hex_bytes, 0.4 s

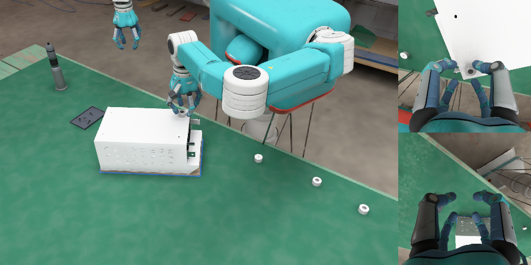R -253 620 1195, 0 100 0, 71 0 -71, 46, tips 0 -29 123, 29 0 123, 0 30 123, -29 0 123. L -44 678 889, 0 100 0, -90 0 -45, 42, tips 0 28 123, 27 0 123, 0 -28 123, -27 0 123. Base. Camera 848, 0 66 75, 100 0 0

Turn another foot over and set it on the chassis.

8117CA9AE800800800A2D800800800800800800800800800800800800B1672A79F8038016D3AB1800800800800800800800800800800800800800800800
